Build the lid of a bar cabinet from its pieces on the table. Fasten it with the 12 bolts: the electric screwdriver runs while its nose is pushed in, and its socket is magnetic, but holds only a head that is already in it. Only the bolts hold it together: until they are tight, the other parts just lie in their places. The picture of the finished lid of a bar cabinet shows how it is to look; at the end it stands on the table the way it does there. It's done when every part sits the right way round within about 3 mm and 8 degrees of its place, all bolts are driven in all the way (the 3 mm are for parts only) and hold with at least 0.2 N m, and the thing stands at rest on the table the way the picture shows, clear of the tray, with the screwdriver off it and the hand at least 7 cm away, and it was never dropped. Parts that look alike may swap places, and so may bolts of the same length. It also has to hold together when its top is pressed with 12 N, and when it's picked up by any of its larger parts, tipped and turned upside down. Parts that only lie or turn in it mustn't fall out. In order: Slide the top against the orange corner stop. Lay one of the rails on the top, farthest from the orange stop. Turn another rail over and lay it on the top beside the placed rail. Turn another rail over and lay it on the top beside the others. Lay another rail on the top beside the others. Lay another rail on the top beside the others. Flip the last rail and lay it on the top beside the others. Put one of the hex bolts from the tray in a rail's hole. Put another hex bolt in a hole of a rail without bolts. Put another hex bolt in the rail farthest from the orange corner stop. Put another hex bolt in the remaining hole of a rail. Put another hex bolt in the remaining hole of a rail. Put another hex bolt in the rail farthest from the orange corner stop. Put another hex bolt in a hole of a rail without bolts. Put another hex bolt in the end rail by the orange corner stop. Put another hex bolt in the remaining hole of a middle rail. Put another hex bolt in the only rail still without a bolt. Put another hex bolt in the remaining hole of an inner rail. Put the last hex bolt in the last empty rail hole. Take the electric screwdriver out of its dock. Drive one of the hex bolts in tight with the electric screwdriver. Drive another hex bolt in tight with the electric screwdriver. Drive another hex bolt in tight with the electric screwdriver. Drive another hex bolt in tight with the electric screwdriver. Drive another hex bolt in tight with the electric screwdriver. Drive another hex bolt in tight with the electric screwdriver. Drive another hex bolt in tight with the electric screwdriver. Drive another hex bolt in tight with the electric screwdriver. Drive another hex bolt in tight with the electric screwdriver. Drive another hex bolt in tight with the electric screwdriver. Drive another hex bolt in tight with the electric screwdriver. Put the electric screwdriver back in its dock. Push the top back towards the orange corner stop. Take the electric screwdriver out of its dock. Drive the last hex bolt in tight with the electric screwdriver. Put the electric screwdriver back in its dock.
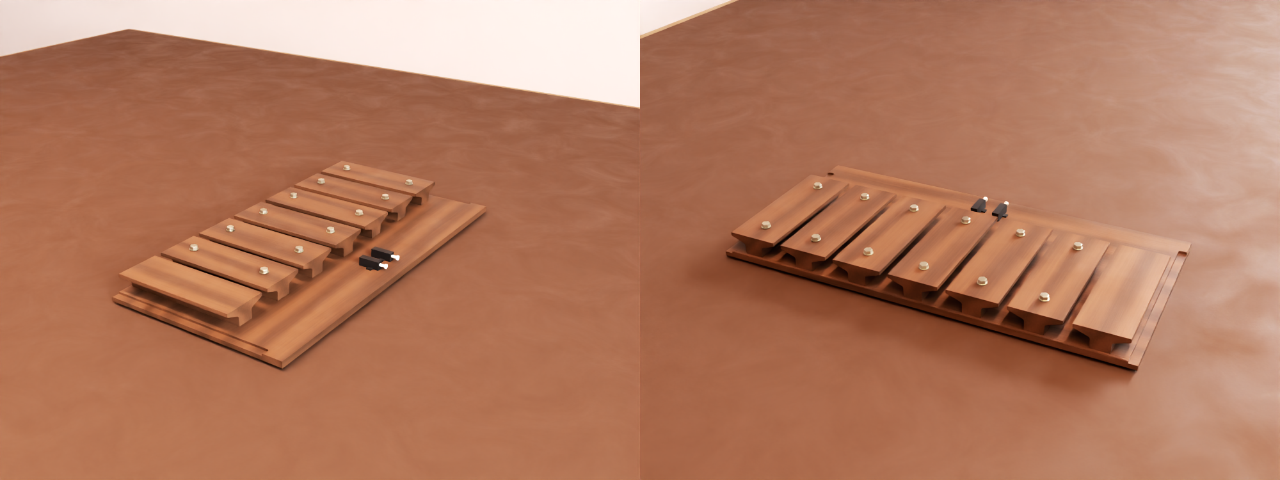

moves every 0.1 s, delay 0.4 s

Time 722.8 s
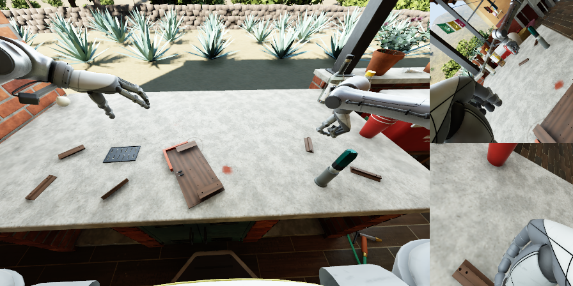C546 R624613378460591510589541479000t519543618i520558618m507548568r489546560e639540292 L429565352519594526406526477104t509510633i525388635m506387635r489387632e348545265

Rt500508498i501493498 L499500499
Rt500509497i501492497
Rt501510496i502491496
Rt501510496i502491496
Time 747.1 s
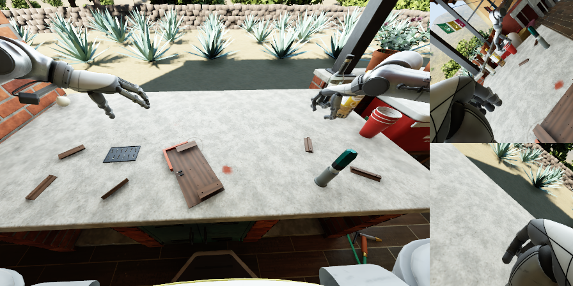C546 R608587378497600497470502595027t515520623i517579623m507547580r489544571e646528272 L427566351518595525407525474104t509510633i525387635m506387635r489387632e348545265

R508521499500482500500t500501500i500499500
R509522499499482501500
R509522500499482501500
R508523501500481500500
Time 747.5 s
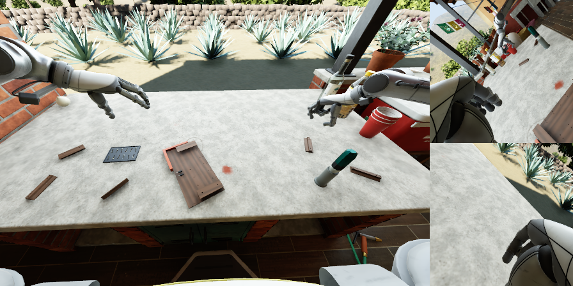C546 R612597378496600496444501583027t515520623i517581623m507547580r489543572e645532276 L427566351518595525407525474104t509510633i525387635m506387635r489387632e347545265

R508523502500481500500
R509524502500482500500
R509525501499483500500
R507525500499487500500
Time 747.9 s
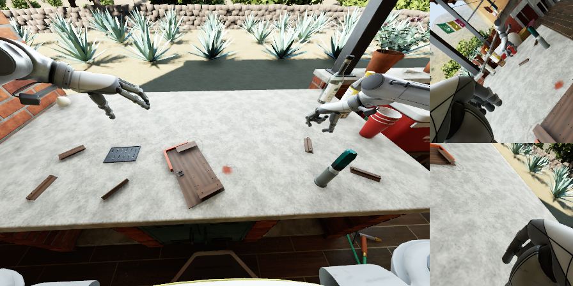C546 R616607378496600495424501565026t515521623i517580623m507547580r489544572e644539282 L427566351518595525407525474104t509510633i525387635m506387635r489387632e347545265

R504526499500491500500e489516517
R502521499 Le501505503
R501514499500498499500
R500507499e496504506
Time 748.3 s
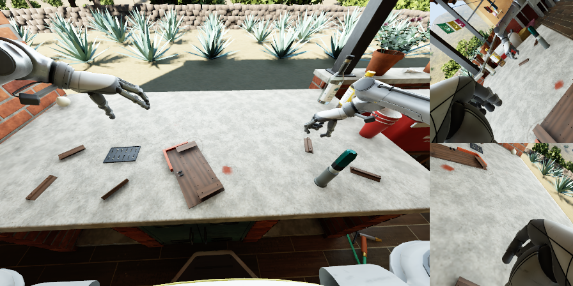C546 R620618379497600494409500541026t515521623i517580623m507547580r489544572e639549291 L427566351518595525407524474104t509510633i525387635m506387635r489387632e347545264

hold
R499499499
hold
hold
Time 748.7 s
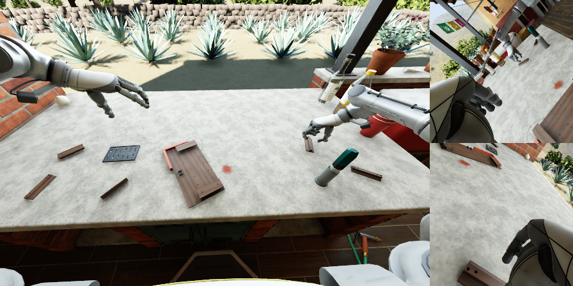C546 R621626379497600493406500533026t515521623i517580623m507547580r489544572e637553295 L427564351518595525407524474104t509510633i525387635m506387635r489387632e348544265

hold
R500499499
hold
hold
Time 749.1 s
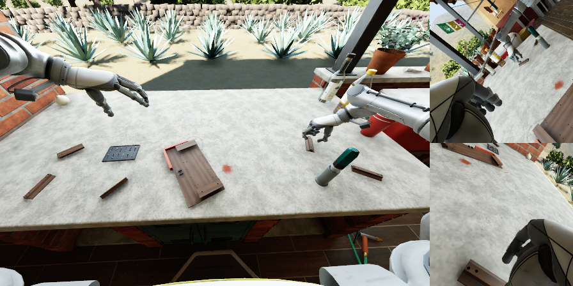C546 R621626379498600493406500533026t515521623i517580623m507547580r489544572e636552296 L427564351518595525407524474104t509510633i525387635m506387635r489387632e348544265

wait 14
R500500499
R500503499501501500500
R500507499
R500512498
R500514498
R500512499
R499509499
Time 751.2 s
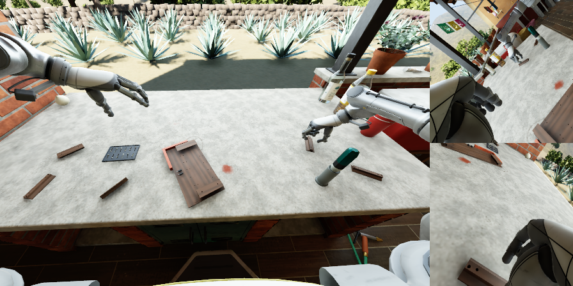C546 R621628379498600494406500534026t515521623i517580623m507547580r489544572e637552296 L427564351518595525407525474104t509510633i525387635m506387635r489387632e348544265

hold
R499500499
hold
Rt500504500i500497501
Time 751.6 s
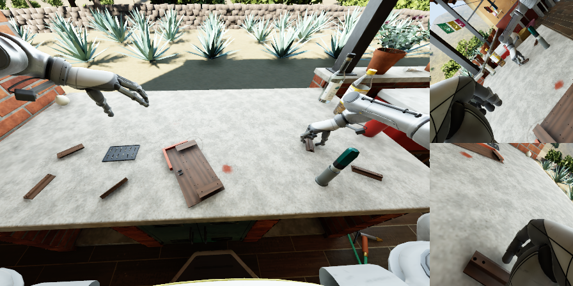C546 R621634379498600494406500534026t515521623i517580623m507547580r489544572e636556296 L427564351518595525407524474104t509510633i525387635m506387635r489387632e348544265

Rt501505500i501495501
Rt501505500
Rt501505500i501494500
Rt501505500i500494500
Rt501505500i500495500
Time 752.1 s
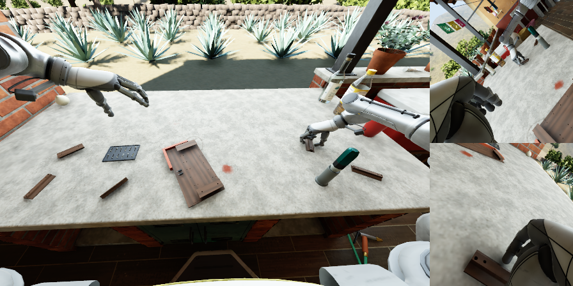C546 R621634379498600494406500534023t515523623i517579624m507547580r489544572e636556297 L427564351518595525407525474104t509510633i525387635m506387635r489387632e348544265

Rt500504499i500497499r500500499
Rt501506498i501495498m500500498r500500498
Rt500505498m500500497r500500497
Rt500505498m500500497r500500497
Rt500505498m500500497
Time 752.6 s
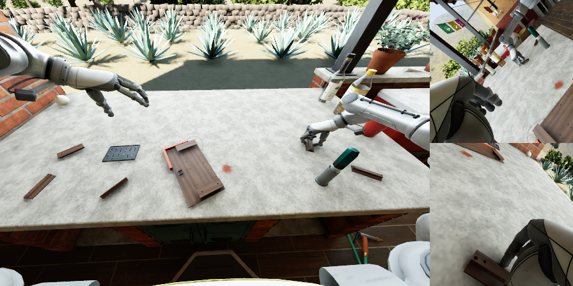C546 R621634379497600494406500534016t516528623i517574624m507547580r489544571e636556297 L427564351518595525407525474104t509510633i525387635m506387635r489387632e348544265

Rt500505499r500501498
Rt500505499
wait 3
Rt500506499
Rt500506499
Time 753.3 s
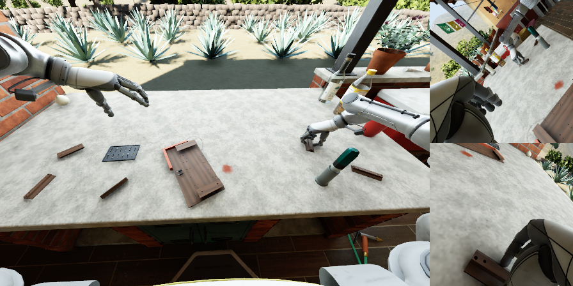C546 R621634379498600494406500534016t516528622i518574624m507547575r489545567e636556297 L427564351518595525407525474104t509510633i525387635m506387635r489387632e348544265

Rt500505499
Rt500506498
Rt500506498i501494498m500500499
Rt500506498r500500499
Rt500507498i501493498m500500499
Rt500508498i501492498m500500499r500500499
Rt500509498m500500498r500500499
Rt500510497i501491497r500500499
Rt500510497i501490497r500501498
Rt501511497i502489496m500501499
Rt501512497i502488496m500501498
Rt501513497r500500499
Rt501514496i502487495m500500498r500500498
Rt501514496i502486495
Rt501515495m500500498r500501499
Rt501515495i503485494r500501499
Rt501515495m500501499
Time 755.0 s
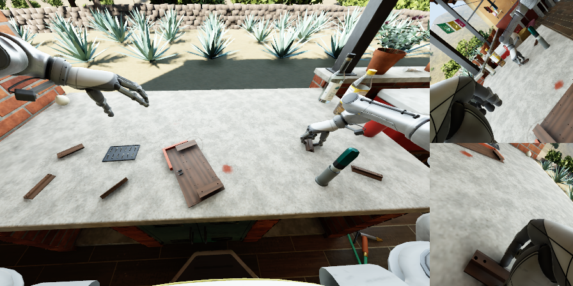C546 R621634379498600494406500534017t516528623i518574624m507548571r489545563e636556297 L427564351518595525407525474104t509510633i525387635m506387635r489387632e348544265

Rt501515495
Rt501515495r500500499
Rt501515495
Rt501515495
Rt501515495
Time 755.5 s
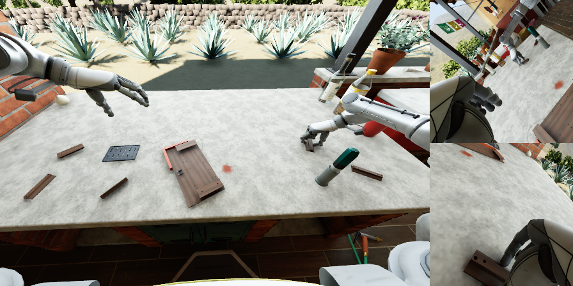C546 R621634379498600494406500534017t516528622i518574623m507549568r489546561e636556297 L427564351518595525407525474104t509510633i525387635m506387635r489387632e348544265

Rt501515495m500500499
Rt501515495
Rt501515495
Rt501515495
Rt501515495
Rt501515495
Rt501515495
Rt501515495
Rt501515495
Rt501515495
Rt501515495
Rt501515495
Rt501515495
Rt501515495
Rt501515495
Rt501515495
Rt501515495
Rt501515495
Rt502515495
Rt502515495
Rt502515495
Rt502515495
Rt502515495
Rt502515495
Rt502515495
Rt502515495
Rt502515495
Rt502515495
Rt502515495
Rt502515495
Rt502515495
Rt502515495
Rt502515495
Rt502515495
Rt502515495
Rt502515495
Rt502515495
Rt502515495
Rt502515495
Rt502515495
Rt502515495
Rt502515495
Rt502515495
Rt502515495
Rt502515495
Rt502515495
hold
hold
Ri501485495
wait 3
Rt502516495
Rt502516495
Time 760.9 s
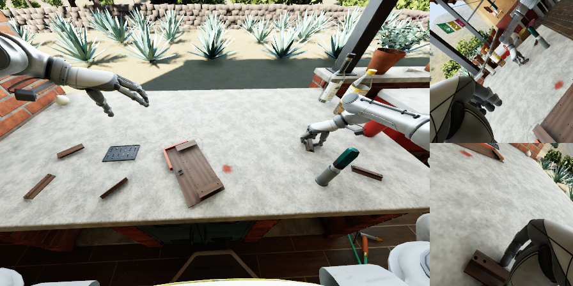C546 R621634379497600494406500534017t516528622i518574624m507549567r489546560e636556297 L427564351518595525407525474104t509510633i525387635m506387635r489387632e348544265

Rt502516495
Rt502516495
Rt502516495
Rt502516495
Rt502516495
Rt502516495
Rt502516495
Rt502516495
Rt502516495
Rt502516495
Rt502516495
Rt502516495
Rt502516495
Rt502516495
Rt502516495
Rt502516495
Rt502516495
Rt502516495
Rt502516495
Rt502516495
Rt502516495
Rt502516495
Rt502516495
Rt502516495
Rt502516495
Rt502516495
Rt502516495
Rt502515495i503485494
Rt502515495
Rt501515495
Rt501515495
Rt501515495
Rt501515495
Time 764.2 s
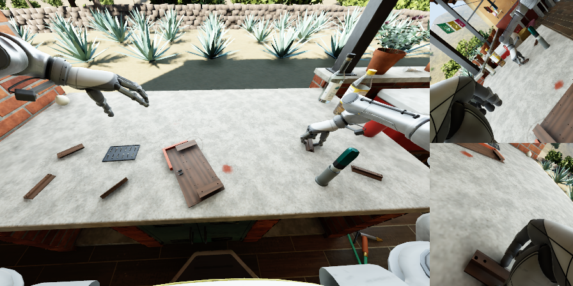C546 R621634379497600494406500534017t516528622i517574624m507549567r489546560e636556297 L427564351518595525407525474104t509510633i525387635m506387635r489387632e348544265

Rt501515495
Rt502515495
Rt502515495
Rt502515495
Rt502515495
Rt502515495
Rt502515495
Rt502515495
Rt502515495
Rt502515495
Rt502515495
Rt502515495
Rt502515495
Rt502515495
Rt502515495
Rt502515495
Rt502515495
Rt502515495
Rt502515495
Rt502515495
Rt502515495
Rt502515495
Rt502515495
Rt502515495
Rt502515495
Rt502515495
Rt502515495
Rt502515495
Rt502515495
Rt502515495
Rt502515495
Rt502515495
Rt502515495
Rt502515495
Rt502515495
Rt502515495
Rt502515495
Rt502515495
Rt502515495
Rt502515495
Rt502515495
Rt502515495
Rt502515495
Rt502515495
Rt502515495
Rt502515495
Rt502515495
Rt502515495
Rt502515495
Rt502515495
Rt502515495
Rt502515495
Rt502515495
Rt502515495
Rt502515495
Rt502515495
Rt502515495
Rt502515495
Rt502515495
Rt502515495
Rt502515495
Rt502515495
hold
hold
hold
hold
hold
hold
hold
hold
hold
hold
hold
hold
hold
hold
hold
hold
hold
hold
hold
hold
hold
hold
hold
hold
hold
hold
hold
hold
hold
hold
hold
hold
hold
hold
hold
hold
hold
hold
hold
hold
Rt503516495
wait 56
R500498499 L500499500501501501500
R500493499 L500499504503502504500
R498485499500501500500 L500498508504504507500
R495476499498503500500i501485494 L499497510506505510500
R490471498496506499500 L498497512507506512500
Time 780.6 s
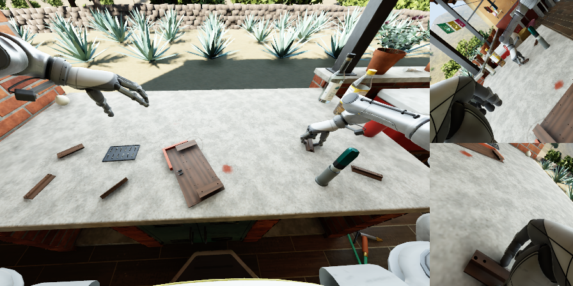C546 R621634379497600494406500534017t516528622i518574624m507549567r489546560e636556297 L427564351518595525407524474104t509510633i525387635m506387635r489387632e348544265

R484471497493509499500e501480499 L498497514508507513500
R480475496490512500500 L498497515509508514500e510500523
R477479496489514500500 L499497515509509515500
R476482495489515500500 L499499516509508515500
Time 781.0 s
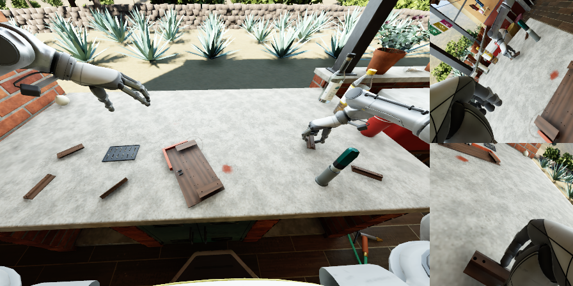C546 R620627379498600492407501537017t516528622i517574624m507549567r489546560e637553295 L426563356508595531403514482104t509510633i525387635m506387635r489387632e349545270

R477480496489515499500 L499497516509508514500
R477480494489515499500e496485504 L500498514509509514500
R477480495489515500500 L500498513509509515500e511499518
R477480496489515500500 L500498514509508515500
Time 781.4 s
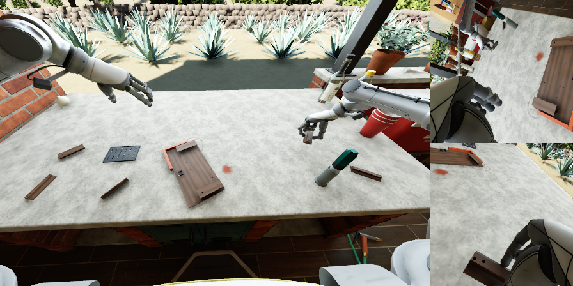C546 R612619377496598480414508551017t516528622i517574624m507549567r489546560e638547294 L425564362495591541400497494104t509510633i525387635m506387635r489387632e353546279

R476481496489514500500 L502498514509508514500
R476483495488514500500 L503501512508509514500
R477483495488515499500 L504500512508509515500
R478484495489515499500 L504500512508509515500
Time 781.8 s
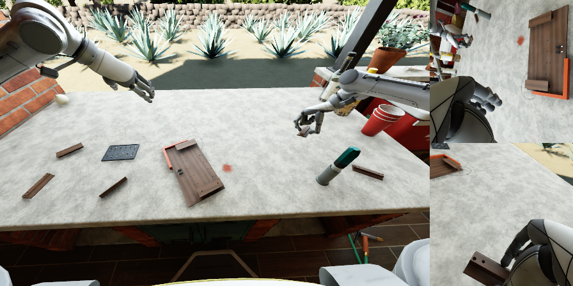C546 R601607375490592463430520569017t516528622i517574624m507549567r489546560e637538294 L424561371481581556404473506104t509510633i525387635m506387635r489387632e358544286

R478483495489515500500 L506500511508510514500
R477483495489515500500 L507501510508509514500
R476484495489515499500 L508501509508509514500
R476484495489514499500 L508501508508510515500
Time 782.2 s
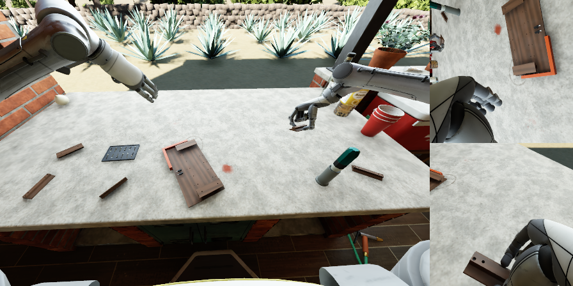C546 R590600373482585451447534578017t516528622i517574624m507549567r489546560e636534295 L425561378472568568414451514104t509510633i525387635m506387635r489387632e361543292

R477484495489514499500 L510501508508510515500
R477485494488515499500 L511501507507509514500
R477485493488515500500 L512501507507509514500
R478485494489514500500e493490507 L512502506508509514500
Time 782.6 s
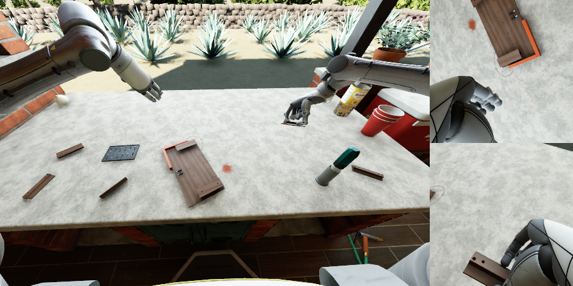C546 R580593370470576442466548581017t516528622i517574624m507549567r489546560e634530297 L428561384470553579429432519104t509510633i525387635m506387635r489387632e365543298

R479485495489514499500 L513502506508509514500
R479486495489515499500 L514502505508510514500
R478487494489515499500 L515502505508510514500
R477485494489515499500 L517501504508509514500
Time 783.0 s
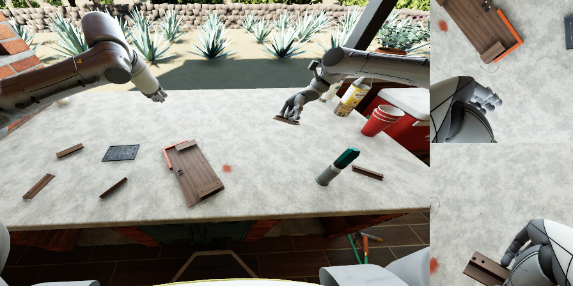C546 R569587368457566438484562577017t516528622i517574624m507549567r489546560e632527298 L433561388472537588449416519104t509510633i525387635m506387635r489387632e369544302

R477486493489515500500 L518502503508509515500
R476486492489514500500 L518503503508509515500
R477487493488514499500 L518502502508509514500
R477487494488515499500 L519501501508509514500
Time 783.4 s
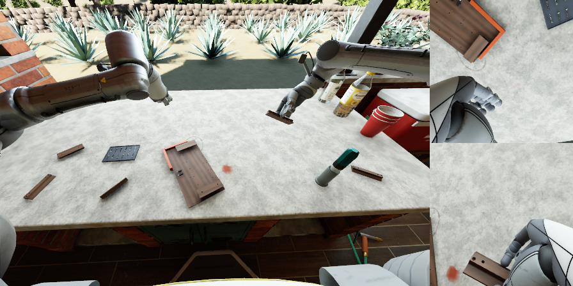C546 R559581366444556439502575567017t516528622i517574624m507549567r489546560e629523300 L440562392479521595471405514104t509510633i525387635m506387635r489387632e373545306

R478488494489515499500e491490505 L519502500508509514500
R478488494489514500500 L520502498509509514500
R477488493489514500500 L520502496509509514500
R477488492489514499500 L521503494509509514500
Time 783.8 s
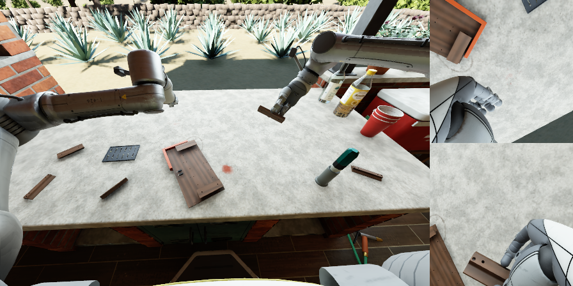C546 R549576364432547444516585550017t516528622i517574624m507549567r489546560e627520302 L448562394489506599494400505104t509510633i525387635m506387635r489387632e378547311

R478489492490514499500 L522503493509509514500
R482490493492512500500 L523503493509509514500
R487493495494508500500t502515496 L523504492509508514500
R492495497496504500500 L523504491510508513500
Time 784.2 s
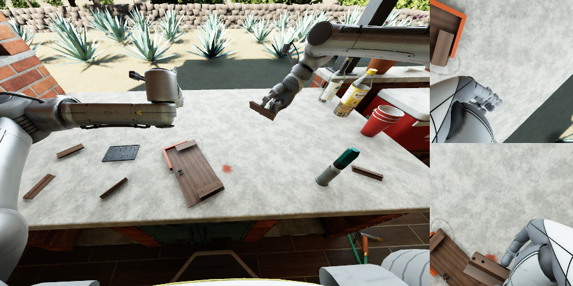C546 R539570362420538453526592531017t516528622i517574624m507549567r489546560e624515303 L458562393503492600516402492104t509510633i525387635m506387635r489387632e383548314

L523504490510508513500
L524504488510508513500
Rt502515495 L524504486511508513500
Rt502515495 L525505484511508513500
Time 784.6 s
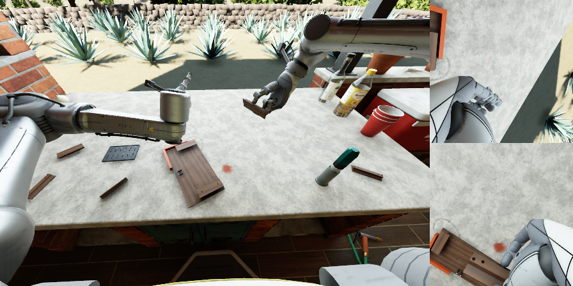C546 R531567360414534462531594515017t516528622i517574624m507549567r489546560e622512304 L469564390519481596535410475104t509510633i525387635m506387635r489387632e388549318

Rt502515495 L525505483511508513500
Rt502515495 L525504482512508513500
Rt502515495 L524503480512508512500
Rt502515495i503485494 L523503478512508512500
